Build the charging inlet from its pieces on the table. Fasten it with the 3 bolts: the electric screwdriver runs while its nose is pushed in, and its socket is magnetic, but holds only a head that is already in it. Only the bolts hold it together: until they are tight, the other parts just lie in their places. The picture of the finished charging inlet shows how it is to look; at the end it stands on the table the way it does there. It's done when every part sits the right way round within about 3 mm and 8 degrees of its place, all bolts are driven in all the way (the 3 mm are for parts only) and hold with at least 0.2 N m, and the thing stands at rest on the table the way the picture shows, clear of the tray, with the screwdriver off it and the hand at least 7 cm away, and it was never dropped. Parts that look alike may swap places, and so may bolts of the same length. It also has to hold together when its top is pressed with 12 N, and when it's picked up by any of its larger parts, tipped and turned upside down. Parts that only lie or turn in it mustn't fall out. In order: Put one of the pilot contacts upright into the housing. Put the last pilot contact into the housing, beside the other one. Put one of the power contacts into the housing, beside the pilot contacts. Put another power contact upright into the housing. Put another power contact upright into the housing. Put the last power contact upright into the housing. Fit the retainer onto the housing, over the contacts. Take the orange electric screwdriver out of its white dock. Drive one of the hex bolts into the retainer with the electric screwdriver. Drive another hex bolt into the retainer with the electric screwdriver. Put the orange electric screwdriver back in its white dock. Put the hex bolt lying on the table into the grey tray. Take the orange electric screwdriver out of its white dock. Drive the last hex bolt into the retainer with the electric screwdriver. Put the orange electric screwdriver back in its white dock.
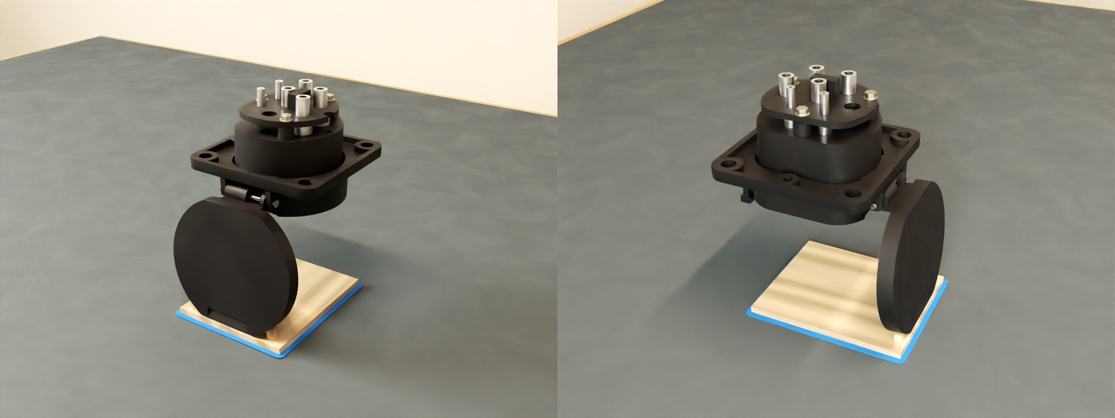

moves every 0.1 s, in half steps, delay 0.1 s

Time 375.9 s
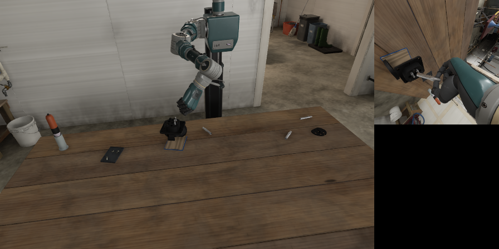C534 R483628476428554544489553416000t518536606i519556607m506545563r490543556l478542551e486577550

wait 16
R498500504
R485504507
R467510509502500500500
R450516513504498502500
R444522517504498502500
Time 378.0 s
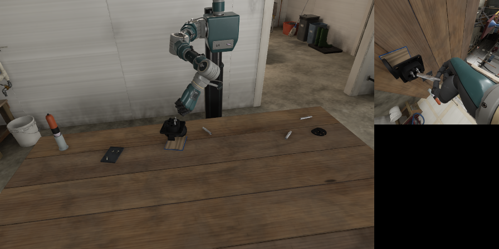C534 R478630477428554544489554417000t518536606i519556607m506545563r490543556l478542551e481578551

R450526515
R463530512502500500500
R481536506
R496536502
R504528502
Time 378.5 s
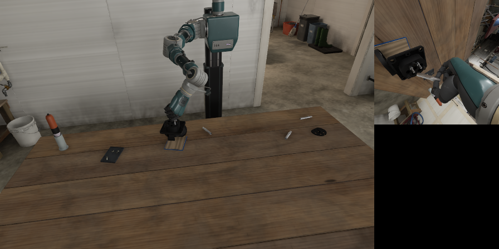C534 R468638479427552545489556418000t518536606i519556607m506545563r490543556l478542551e477582553

R502516504
R500510504
R500506502498498500500
R502502500494498501500
R502500500490500501500
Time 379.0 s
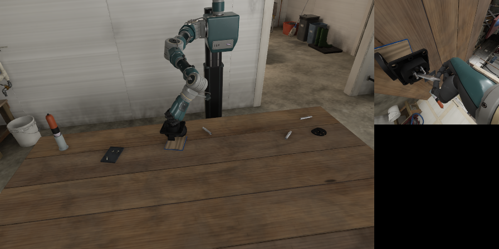C534 R468642479427553544490555417000t518536606i519556607m506545563r490543556l478542551e476584553

R502500502486500503500
R502498504484500502500e481492506
R503494508480500502500
R505492513476500504500
R505492515474500503500
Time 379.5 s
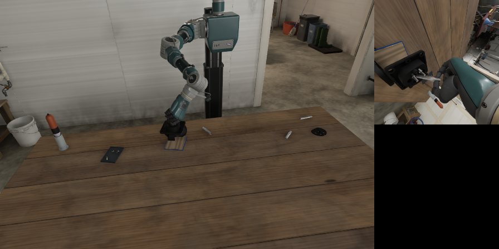C534 R468642479426557535489541410000t517536606i519556607m506545563r490543556l478542551e469581556

R503494514474500503500
R503494514472500503500
R504494517472500503500
R504494517476502504500
R505496515480502504500
